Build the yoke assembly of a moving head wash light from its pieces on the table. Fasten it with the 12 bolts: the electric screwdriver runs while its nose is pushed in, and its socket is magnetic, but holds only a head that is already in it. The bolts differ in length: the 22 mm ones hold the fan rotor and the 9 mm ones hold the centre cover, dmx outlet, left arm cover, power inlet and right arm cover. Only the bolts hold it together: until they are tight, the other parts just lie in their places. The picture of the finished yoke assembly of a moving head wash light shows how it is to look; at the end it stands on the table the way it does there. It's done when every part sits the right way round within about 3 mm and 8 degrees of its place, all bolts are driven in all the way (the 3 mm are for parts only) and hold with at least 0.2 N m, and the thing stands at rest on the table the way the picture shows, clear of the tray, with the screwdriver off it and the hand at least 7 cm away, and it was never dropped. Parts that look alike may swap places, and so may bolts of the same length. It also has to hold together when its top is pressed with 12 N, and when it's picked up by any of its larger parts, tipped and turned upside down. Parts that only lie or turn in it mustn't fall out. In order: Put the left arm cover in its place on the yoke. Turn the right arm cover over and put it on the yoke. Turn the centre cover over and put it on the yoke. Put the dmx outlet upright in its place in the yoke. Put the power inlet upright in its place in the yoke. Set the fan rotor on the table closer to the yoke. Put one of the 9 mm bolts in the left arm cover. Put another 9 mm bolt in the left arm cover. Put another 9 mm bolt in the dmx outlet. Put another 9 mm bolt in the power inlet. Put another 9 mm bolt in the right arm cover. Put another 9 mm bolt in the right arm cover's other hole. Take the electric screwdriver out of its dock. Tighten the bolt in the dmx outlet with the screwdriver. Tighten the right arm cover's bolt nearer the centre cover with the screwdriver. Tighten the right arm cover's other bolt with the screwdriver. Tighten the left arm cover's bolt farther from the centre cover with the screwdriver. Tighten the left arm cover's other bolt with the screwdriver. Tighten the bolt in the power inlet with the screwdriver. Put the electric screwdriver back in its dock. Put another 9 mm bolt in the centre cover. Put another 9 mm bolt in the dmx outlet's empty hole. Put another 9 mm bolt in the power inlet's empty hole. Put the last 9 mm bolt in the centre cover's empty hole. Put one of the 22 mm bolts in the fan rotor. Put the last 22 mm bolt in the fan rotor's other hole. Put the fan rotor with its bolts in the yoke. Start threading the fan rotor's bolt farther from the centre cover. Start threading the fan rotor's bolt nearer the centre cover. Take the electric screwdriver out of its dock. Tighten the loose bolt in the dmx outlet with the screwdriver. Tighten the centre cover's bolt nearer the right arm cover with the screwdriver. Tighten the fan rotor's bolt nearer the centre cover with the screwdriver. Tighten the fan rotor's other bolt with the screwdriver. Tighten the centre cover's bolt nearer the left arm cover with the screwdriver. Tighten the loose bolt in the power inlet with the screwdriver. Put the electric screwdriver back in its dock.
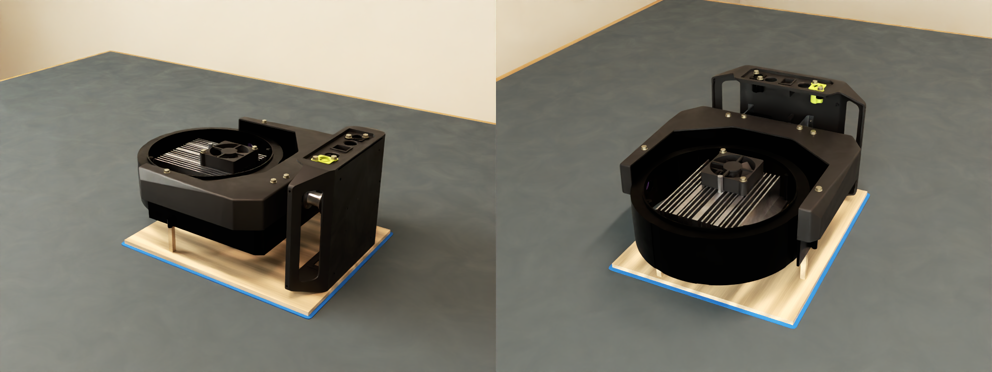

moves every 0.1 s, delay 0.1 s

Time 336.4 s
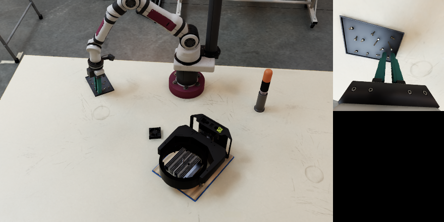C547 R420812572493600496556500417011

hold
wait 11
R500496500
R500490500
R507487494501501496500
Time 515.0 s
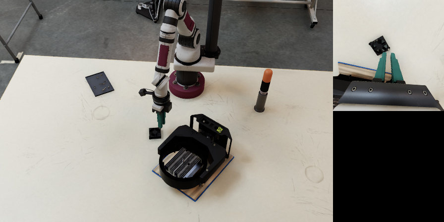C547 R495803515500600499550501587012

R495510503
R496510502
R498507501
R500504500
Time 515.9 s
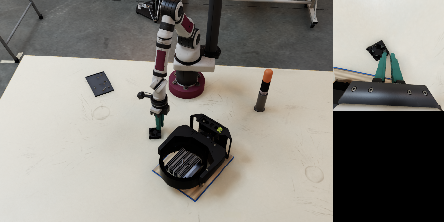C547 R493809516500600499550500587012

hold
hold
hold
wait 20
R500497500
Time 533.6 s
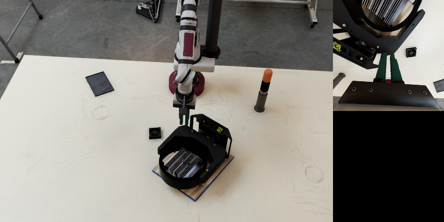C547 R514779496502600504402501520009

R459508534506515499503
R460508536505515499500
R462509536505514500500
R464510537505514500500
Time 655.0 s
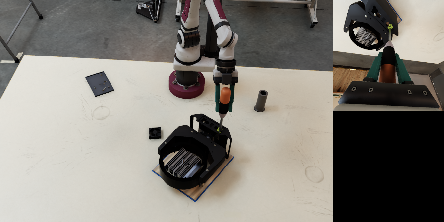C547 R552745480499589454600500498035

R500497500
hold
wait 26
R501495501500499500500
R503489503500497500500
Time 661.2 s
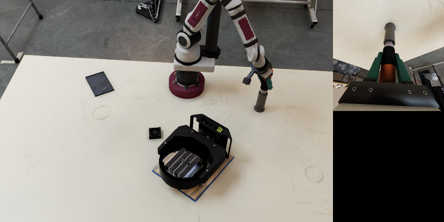C547 R606779548538589527443500582035

R500503500
hold
hold
R499500500
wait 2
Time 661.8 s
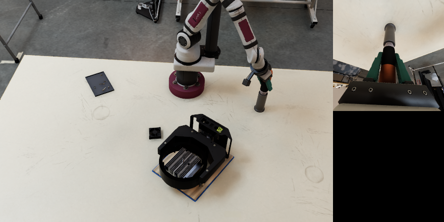C547 R606780548538588527443500582035

hold
R499501500500500500514
hold
hold
R500500500
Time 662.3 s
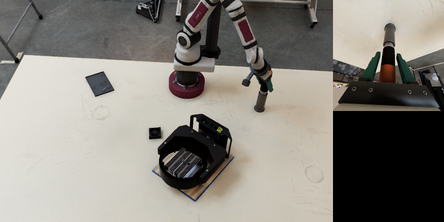C547 R606780548539588527443500582049

R500500500500500501511
hold
hold
hold
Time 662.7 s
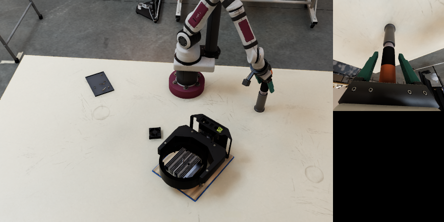C547 R606780548538589526443500582060

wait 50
R498494498
R495487496
R492480494
R489474492
R488471491
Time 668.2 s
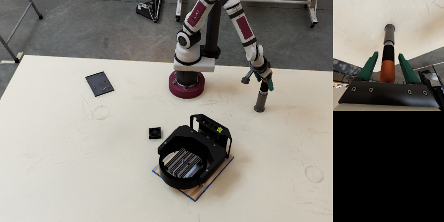C547 R604775547538589526443500582060

R487470491
R479478492502502501500
R467490494504505503500
R457502495504507505500
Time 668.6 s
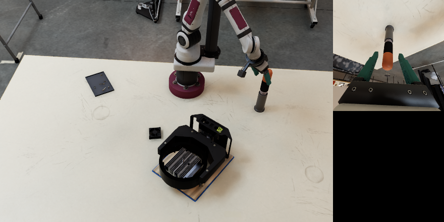C547 R597764543538589527444499583060

R451510495504509507500
R448514494505511508500
R448515495505511508460
R447516496504511507460
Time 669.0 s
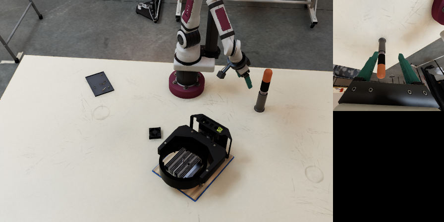C547 R580766541536589527454491589060

R448516496503511507460
R448516497503512508463
R448516499503512508500
R447515501503512507500
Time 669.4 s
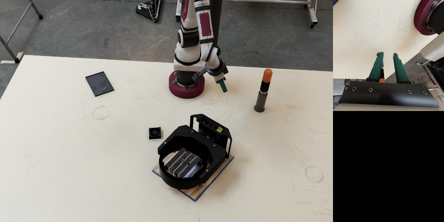C547 R556772539533591527474482595021

R446515502502512507500
R447514503502512507500
R448514505502512507500
R447513506502513507500
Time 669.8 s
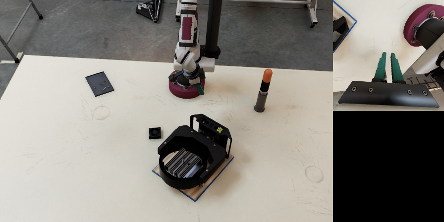C547 R534778539531592524493477597013

R447513507502513506500
R447512509501512506500
R447512511501512506500
R448512511501512507500
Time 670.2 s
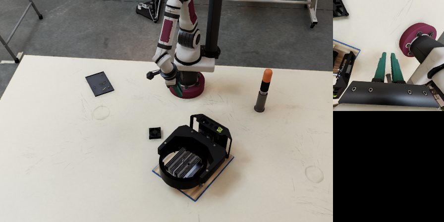C547 R512783542531593520513475596013

R448512512500512507500
R448512513500512507500
R448512516500512506500
R449512517499512507500
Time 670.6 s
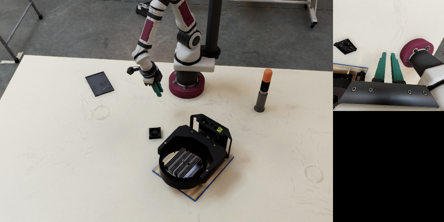C547 R491788547528595514532477592013

R449511518499512507500
R449511520499512507500
R449511521500512507500
R449511522500512508500
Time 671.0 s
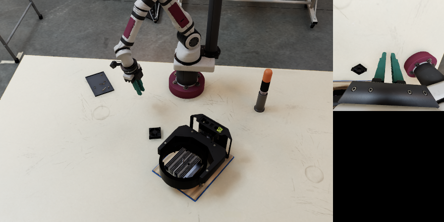C547 R470793555523597507550482585013

R450511522499512508500
R451511523499512508500
R450511524499512509500
R450510524499512509500
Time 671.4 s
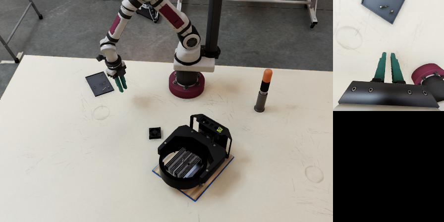C547 R449798564515599502566489574013

R450509523498512509500
R453509521498512509500
R456509518498512509500
R465508513499509508500
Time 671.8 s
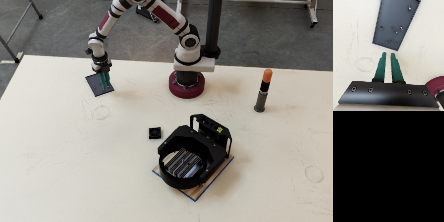C547 R429802573504600496579499562013

R476508507499506506500
R486506503
R494503501
hold
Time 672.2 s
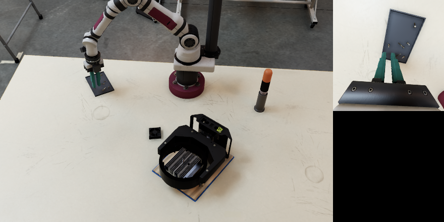C547 R419805576496600495584506554013

hold
hold
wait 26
R500500501
R498502504
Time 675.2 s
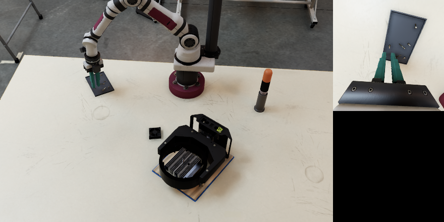C547 R418805576496600495584507554013

R494504509
R492505512
R491507513
R494509510
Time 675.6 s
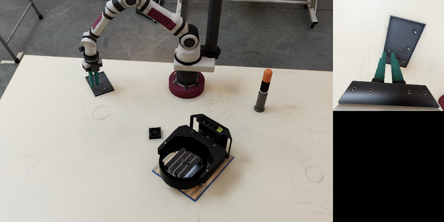C547 R416807579496600495584506554013

R497510505
R499508502
R500505500
R500503500500501500500
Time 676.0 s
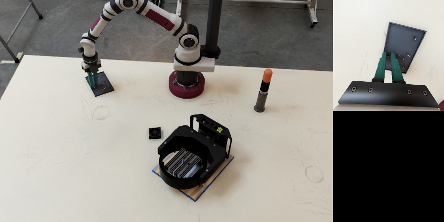C547 R414810582496600495584506554013

hold
hold
R500500500500500500487
hold
hold
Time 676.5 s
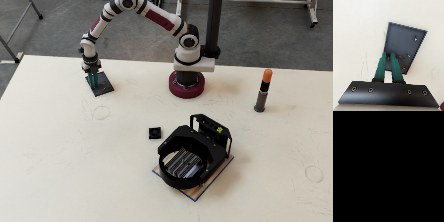C547 R414811582496600495584506553013

hold
hold
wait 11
R500497500
R500490500
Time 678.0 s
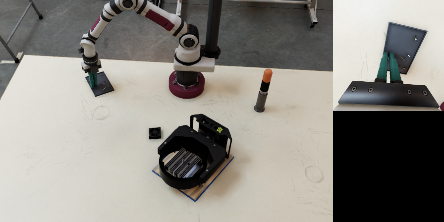C547 R414811582496600494584506553006

R507486494502504497500
R517485485505511493500
R527488476509517488500
R534493472513522485500
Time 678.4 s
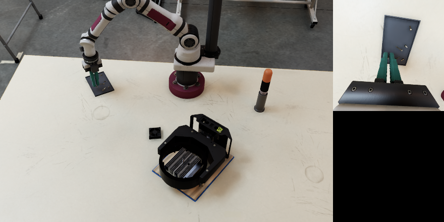C547 R418806579500600498588501547006

R538497470517525485500
R539498469519527485500
R540499469519527486500
R542500469520527487500
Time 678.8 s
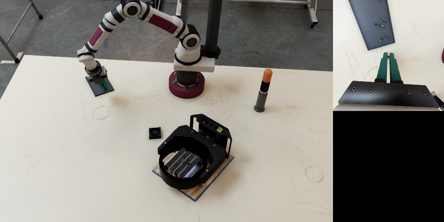C547 R435803565525595520596474505006

R544500468520527488500
R545499467519527489500
R544499467519526489500
R544499467519525488500
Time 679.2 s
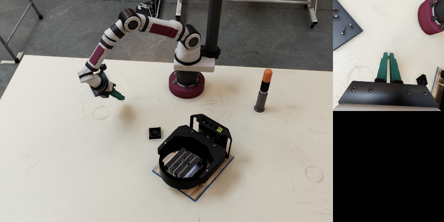C547 R452803551548582532585465461006

R545499466519525488500
R544498465518524488500
R544496464519524487500
R543496463520524486500
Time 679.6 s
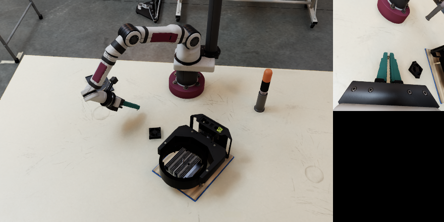C547 R470802536571563532560470426006

R541496463521524486500
R537496462522524486500
R531498465521522486500
R525501469519519487500
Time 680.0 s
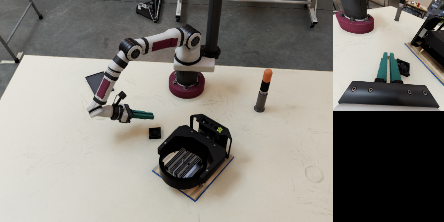C547 R486801521590539522528490404006

R517505478514513491500
R509510489507507496500
R503510497
R500505499500501500500
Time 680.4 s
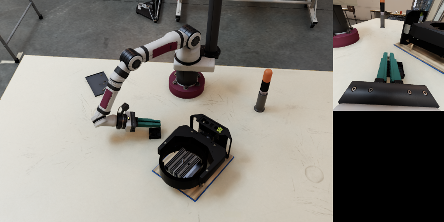C547 R492804513596526513512504401006

hold
R500500500
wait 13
R500501500
R499503500
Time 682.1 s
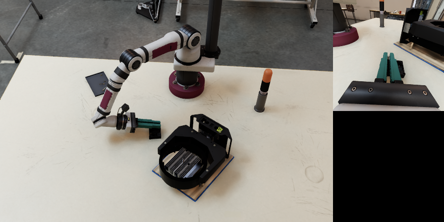C547 R492805513596526513512504401006

R499504500
R500503500
R500502500
R500502500
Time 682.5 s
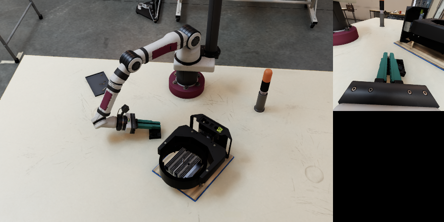C547 R492806513596526513512504401006

hold
R500502500
R500502500
R500502500
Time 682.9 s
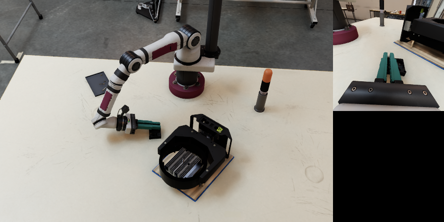C547 R492807513596526513512504401006

R500502500
hold
hold
hold
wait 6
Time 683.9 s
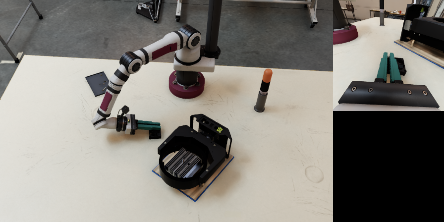C547 R492808513596526513512504401006

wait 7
R500500500500500500514
R500500500500500500506
hold
hold
hold
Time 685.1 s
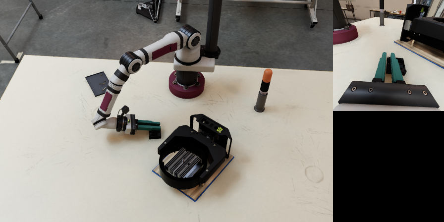C547 R492808513596526513512504401012

R500494500
R501488500498499500500
R503489502490491501500
R506494504481482503500
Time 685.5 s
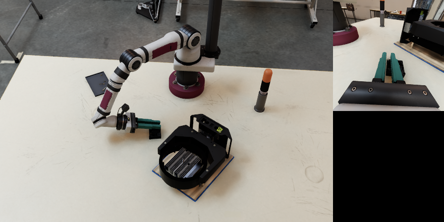C547 R492805513596526513512503401012

R507497505476476503500
R506498505473473503500
R505499506473472501500
R504499506473471500500
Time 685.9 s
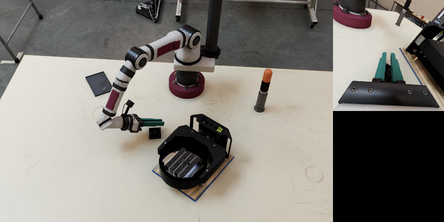C547 R495803515585539534547468418012

R502499505473470499500
R500499505474469498500
R499499504475469497500
R499498503475469496500
